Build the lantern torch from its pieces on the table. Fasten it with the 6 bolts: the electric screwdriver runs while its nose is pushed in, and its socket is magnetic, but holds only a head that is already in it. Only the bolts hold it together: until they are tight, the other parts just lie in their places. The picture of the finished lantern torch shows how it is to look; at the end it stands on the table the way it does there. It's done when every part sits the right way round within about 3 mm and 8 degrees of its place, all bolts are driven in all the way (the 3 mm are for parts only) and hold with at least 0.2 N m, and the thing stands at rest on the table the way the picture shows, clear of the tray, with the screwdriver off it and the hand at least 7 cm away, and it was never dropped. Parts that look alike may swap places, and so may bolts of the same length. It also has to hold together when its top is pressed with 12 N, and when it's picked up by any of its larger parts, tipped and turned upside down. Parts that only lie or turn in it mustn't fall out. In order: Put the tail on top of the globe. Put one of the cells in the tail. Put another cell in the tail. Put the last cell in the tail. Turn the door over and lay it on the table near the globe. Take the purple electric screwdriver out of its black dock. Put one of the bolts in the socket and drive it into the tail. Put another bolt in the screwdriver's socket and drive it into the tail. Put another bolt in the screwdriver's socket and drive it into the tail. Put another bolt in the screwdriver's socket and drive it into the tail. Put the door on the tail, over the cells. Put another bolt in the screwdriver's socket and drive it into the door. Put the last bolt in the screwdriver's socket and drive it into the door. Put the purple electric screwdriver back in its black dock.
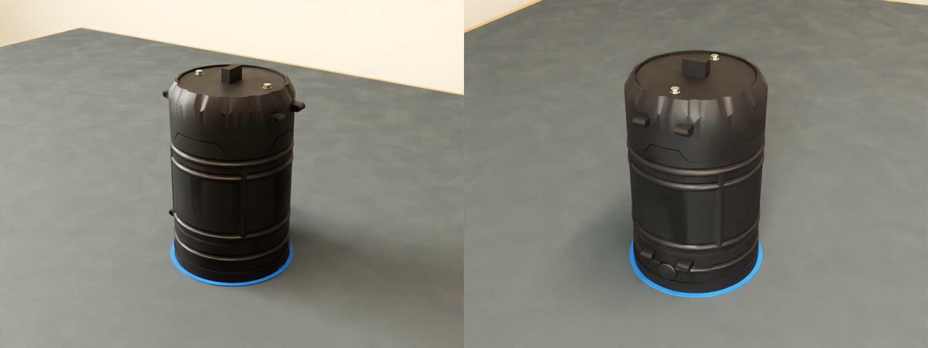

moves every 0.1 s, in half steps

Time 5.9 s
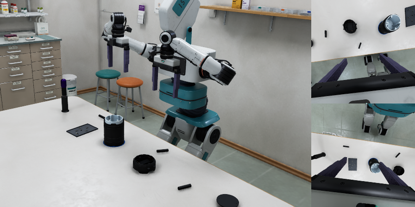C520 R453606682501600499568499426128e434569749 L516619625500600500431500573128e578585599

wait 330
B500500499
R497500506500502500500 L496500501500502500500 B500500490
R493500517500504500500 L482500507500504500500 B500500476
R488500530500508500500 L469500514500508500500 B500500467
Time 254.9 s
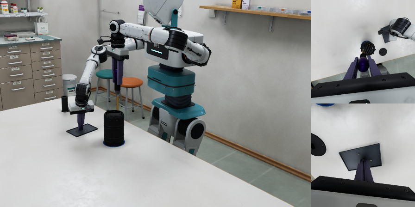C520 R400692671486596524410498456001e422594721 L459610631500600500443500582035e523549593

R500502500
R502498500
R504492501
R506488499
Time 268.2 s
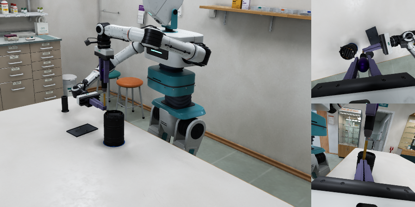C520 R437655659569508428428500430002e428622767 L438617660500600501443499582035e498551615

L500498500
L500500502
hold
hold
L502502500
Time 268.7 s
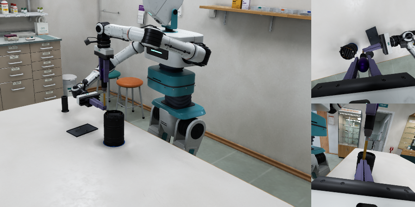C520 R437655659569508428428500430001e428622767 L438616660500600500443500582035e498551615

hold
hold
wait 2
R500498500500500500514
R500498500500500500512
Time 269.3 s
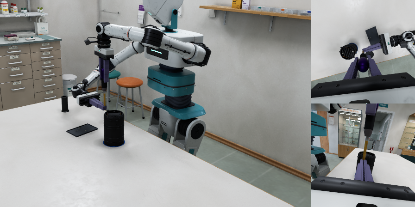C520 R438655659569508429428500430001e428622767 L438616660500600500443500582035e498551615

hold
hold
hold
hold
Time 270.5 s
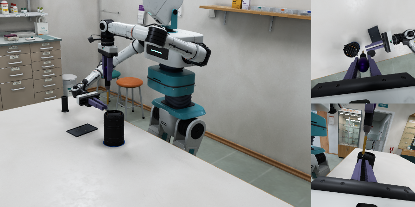C520 R437654659569508428428500430013e428622767 L445613656499600501443499582035e504549609

L555498460
L552500463
L543500470
L528498479
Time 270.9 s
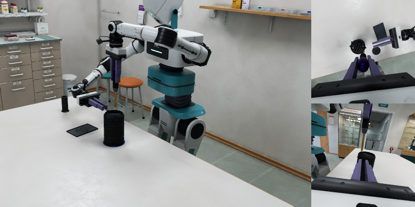C520 R437654659569508429428500430013e428622767 L456613648499600501443499582035e514548600

L517498487
L509498496
hold
L500498500
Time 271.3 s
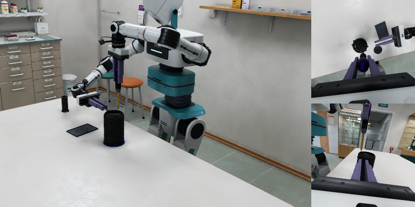C520 R437654659569508428428500430013e428622767 L458613646500600501443499582035e516548598

hold
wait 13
L500500500
L500504500
L500510500
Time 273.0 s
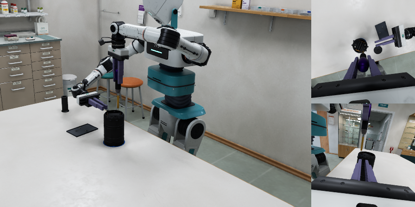C520 R437654659569508428428500430013e428622767 L458614646500600501443499582035e515549598

L500518500
L500522500
L500518500
L500514500
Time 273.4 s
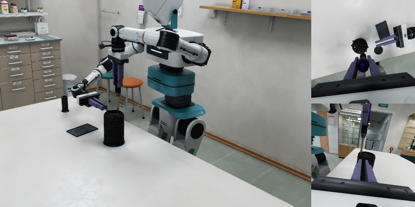C520 R437654659569508428428500430013e428622767 L458618646500600501443499582035e515551598

L500508500
L500504500
L500502500
L500502498
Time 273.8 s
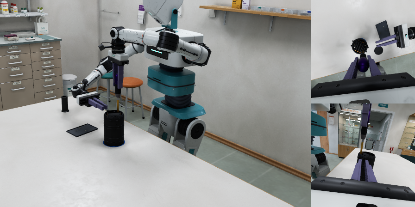C520 R437654659569508428428500430013e428622767 L458619646500600500443500582035e515552597

hold
L500500500
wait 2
L500500500
hold
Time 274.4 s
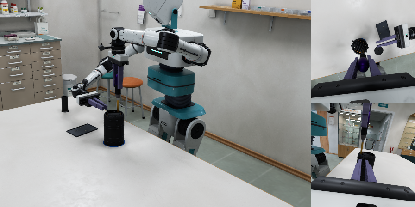C520 R437654659569508428428500430013e428622767 L458620646500600501443499582035e515552597

hold
hold
L500500500
hold
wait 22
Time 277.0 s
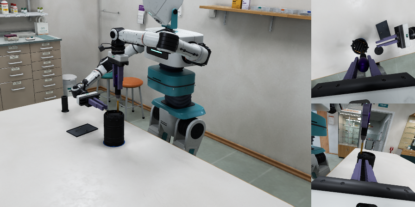C520 R437654659569508428428500430013e428622767 L458620646500600501443499582035e515552597

R498504500506500499500 L500500502
R492508500517502497500 L500502502
R484516501533506496500 L500502500
R475526501550508495500 L500504500
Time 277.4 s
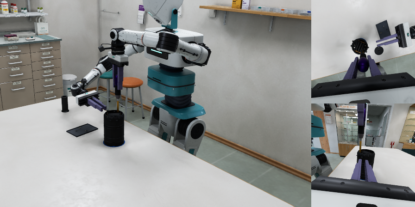C520 R436657659568517429427512433013e426619768 L458621646500600500443500582035e514552597

R467532502564514494500e465444499 L500506500
R461538503576520494500 L500508500
R454540507580528495500 L500510500
R454540507578534497500 L500510500
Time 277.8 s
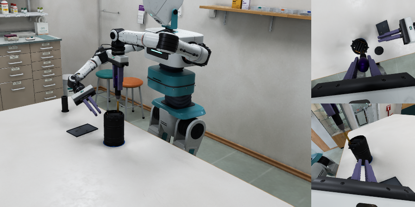C520 R427665661560551438420546461013e419606766 L458622646500600500443500582035e514553597

R454542507576538498500 L500510500e502498500
R452542507573544502500
R449540509570550507500
R451538509567554511500
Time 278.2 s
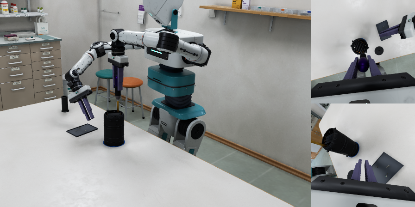C520 R417674663541582459416551517013e414594756 L458622646500600500443500582035e515552597

R451538511562558516500
R449538511557560519500 L500510500
R451536509551560522500
R457532510544556523500
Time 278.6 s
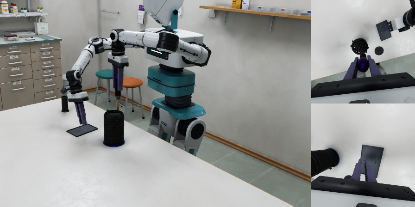C520 R406682666516598487431521570013e414585740 L458622646500600500443500582035e515552597

R466524510533544521500e515482434
R477518506523532517500
R485510503512518511500 L500510500
R496504501503506505500
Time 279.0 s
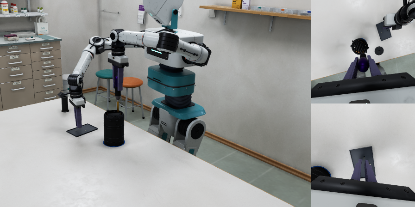C520 R400686667503600503450499587013e417583729 L458622646500600500443500582035e514552597

hold
R500500500500500500500
hold
L500510500
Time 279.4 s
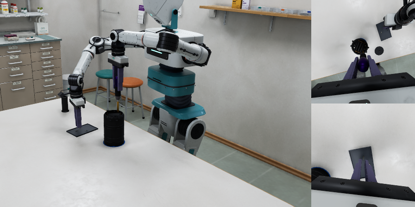C520 R400686668502600503451498587013e417583729 L458622646500600500443500582035e514552597

hold
hold
L500510500
hold
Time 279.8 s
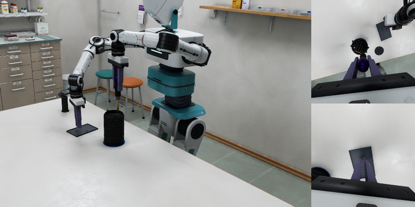C520 R400686667502600503451498587013e417583729 L458623646500600500443500582035e514552597

hold
hold
L500510500
hold
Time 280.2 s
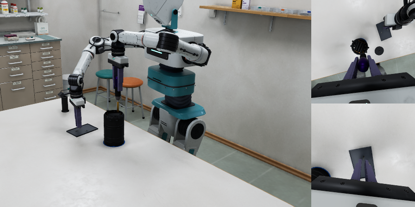C520 R400686667502600503451498587013e417583729 L458623646500600500443500582035e514553597

hold
L500510500
hold
hold
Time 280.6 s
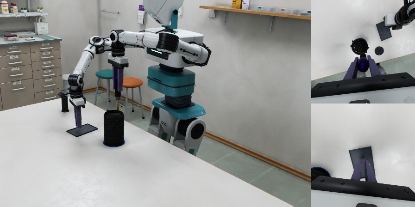C520 R400686667502600503451498587013e417583729 L458623646500600500443500582035e514553597

L500510500
hold
L500510500
hold
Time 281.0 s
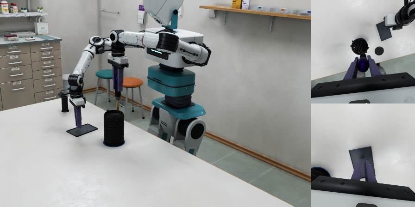C520 R400686667502600503451498587013e417583729 L458623646500600500442500581035e514553597

L500510500
hold
hold
L500510500
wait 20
R500504500
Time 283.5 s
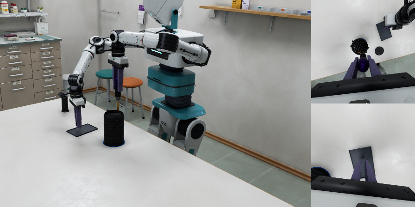C520 R400686667502600503451498587013e417583729 L458623646500600500443500582035e514553597

R500508500 L500508500
R498514502 L500502500
R498520502 L500496500
R500522502 L500488500
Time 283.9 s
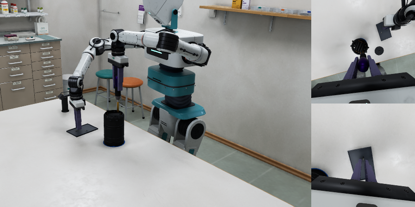C520 R400689668502600503451498587013e417585729 L458622646500600500443500582035e514552597

R500520500 L500480500
R500514500 L500464500
R500508500 L500458500
R500504500 L500460500
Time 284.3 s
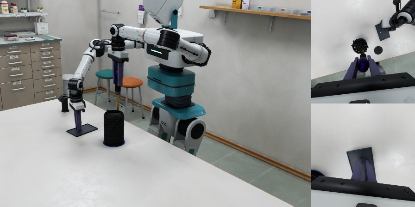C520 R400692668502600503451498587013e418587728 L458615646500600501443499582035e515550598

L500464502
L500472502
L500480500
hold
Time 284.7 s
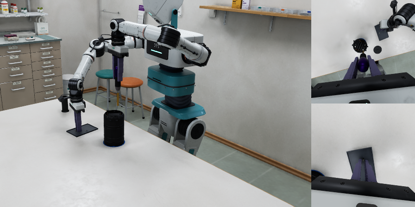C520 R400692668502600503451498587013e418587728 L458610646500600501443499582035e516547599

L500496500
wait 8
R500500500500500500494
hold
hold
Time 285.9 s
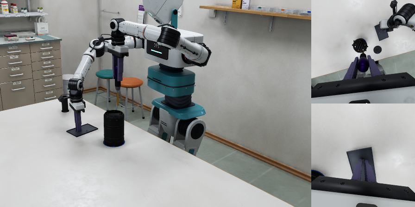C520 R400692668502600503451498587004e418587728 L458610646500600501443499582035e516547599

hold
hold
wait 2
R498500500
hold
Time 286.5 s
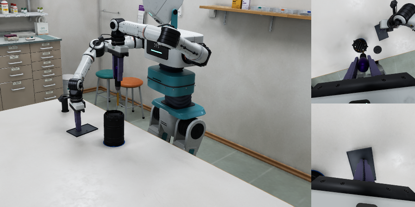C520 R400692668502600503451498587004e418587728 L458610646500600501443499582035e516547599

R498500498
R496500497
R498502500
R498504500
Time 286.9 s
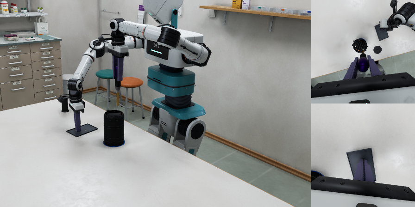C520 R399692667502600503451498587004e418588727 L458610646500600501443499582035e516547599

hold
R500504500500500500495
hold
hold
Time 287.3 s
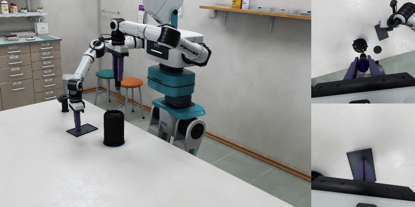C520 R399692667502600503451498587002e418588727 L458610646500600501443499582035e516547599

hold
hold
hold
R500502502
R500496502
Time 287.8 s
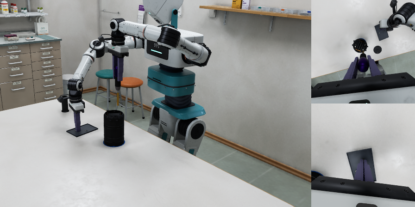C520 R399692667502600503451498587002e418588727 L458610646500600501443499582035e516547599

R502486500498498498500
R506474499495492495500
R513468496489482492500
R522464494480472486500
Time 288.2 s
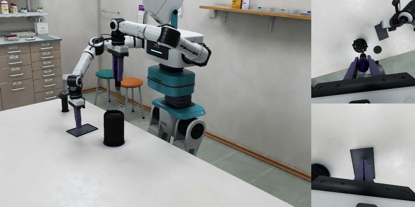C520 R401687667507600497442506581002e416585731 L458610646500600501443499582035e516547599

R530462492471462482500
R538462491461452478500
R547464491454446477500
R549462491449444480500
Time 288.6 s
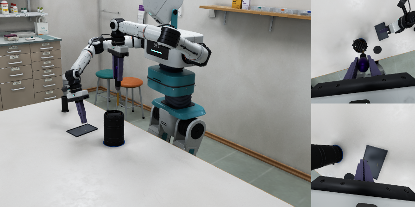C520 R410679665528592473421538548002e413587746 L458610646500600501443499582035e516547599

R549462489444446485500 L495498503
R549462489439448488500 L488498508
R549462491434450491500 L477498516
R546462493432454495500 L465496524
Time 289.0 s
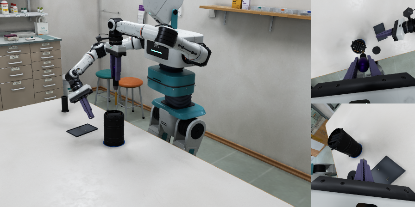C520 R421670662550570449416553492002e415597760 L454610649500600501443500582035e513547601

R546462493429460498500 L455494532
R546460493427466500500 L446494536e456494547
R544460494424470504500 L446494536
R542464496424476506500 L453494532
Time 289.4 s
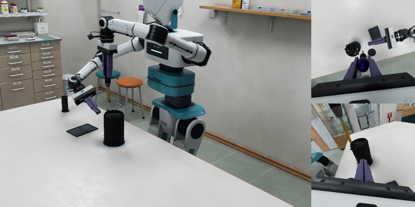C520 R430661660564537432423533445002e420610767 L442609656501600501443500582035e503547611

R540468495431482507500 L463496525
R531474496442486505500 L474496517
R525480499455490503500 L486498510
R516486499471496503500
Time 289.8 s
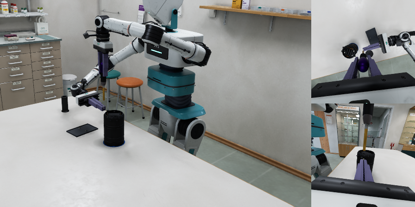C520 R437655659569511428428505431002e427620767 L437608660500600501443500582035e499548617

R510492500483498503500
hold
hold
hold
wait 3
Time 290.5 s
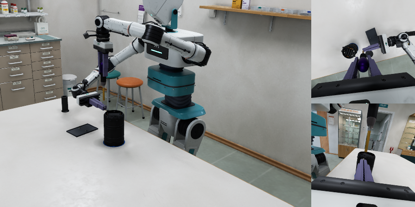C520 R437655659569508428428501430002e428622767 L438608660500600501443499582035e499548617

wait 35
L502500500
L502506500
L502514500
L504520503
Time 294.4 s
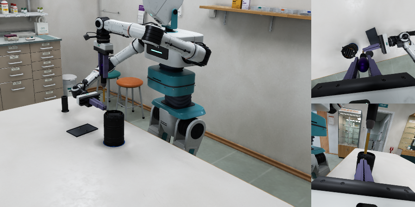C520 R437655659569508428428501430002e428622767 L438611660500600500443500582035e499548616

L504520503
L502518502
L502514500
R500498500 L500512500
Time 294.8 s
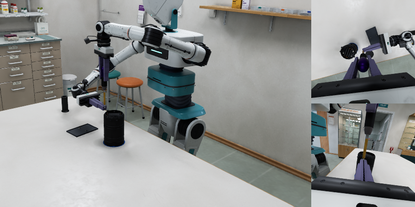C520 R437655659569508428428501430002e428622767 L438615660500600501443500582035e498550615

L500508498
L500508500
L500508500
L500510500
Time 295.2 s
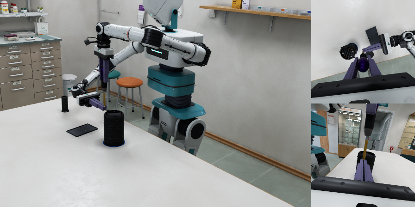C520 R437655659569509428428501430002e428622767 L438617660500600501443499582035e498551615

L500510500
L500512500
hold
hold
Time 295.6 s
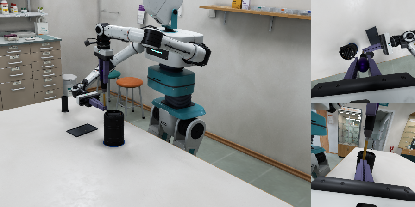C520 R437655659569509428428501430002e427622767 L438618660500600500443500582035e498552615

L502502500
L502498500
L502498500
L500500500
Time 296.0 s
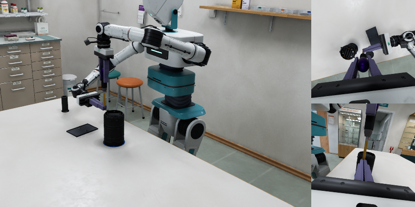C520 R437655659569509429428501430001e427622767 L438617660500600500443500582035e498551615

hold
hold
L502502502
hold
hold
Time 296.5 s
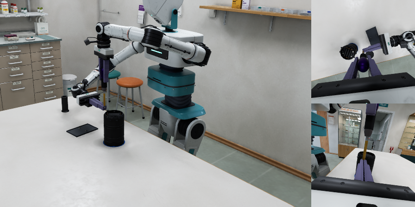C520 R437654659569508429428501430001e427622767 L438616660500600500443500582035e498551615

hold
hold
R500500500498500500514
R500500500498500500512
hold
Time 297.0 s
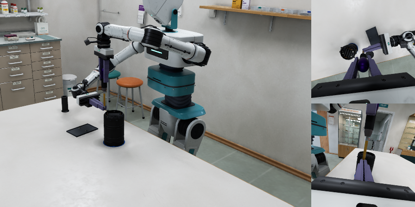C520 R437654659569508428428500430013e428622767 L438617660500600500443500582035e498551615

hold
hold
L500494498
L500490498
L501484494
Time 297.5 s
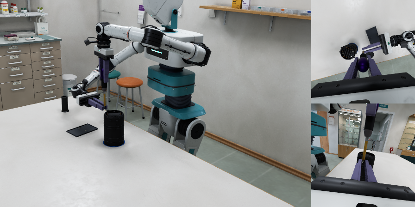C520 R437654659569508428428500430013e428622767 L438616660500600501443499582035e498551615

L505480487
L509480473
L514484458e525488474
L519490445
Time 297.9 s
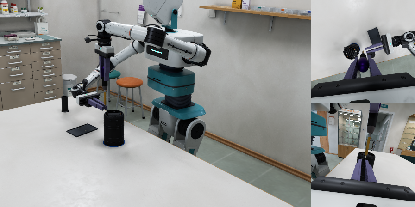C520 R437655659569508428428500430013e428622767 L440613654500600501443499582035e502549611

L525496436
L525500432
L525500434
L524500441
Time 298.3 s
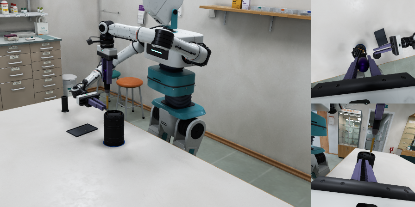C520 R437655659569508428428500430013e428622767 L446612639500600501443499582035e510550602

L520500449
L515500462
L509498475
L505498487
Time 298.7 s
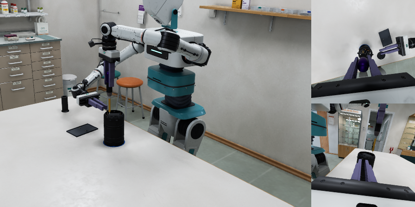C520 R437655659569508428428500430013e428622767 L449613630500600501443499582035e516551597

hold
hold
hold
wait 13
L500502500
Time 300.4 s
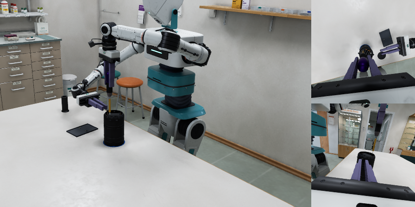C520 R437655659569508428428500430013e428622767 L449613630500600500443500582035e516551597

L500508500
L500514500
L500520500
L500520500
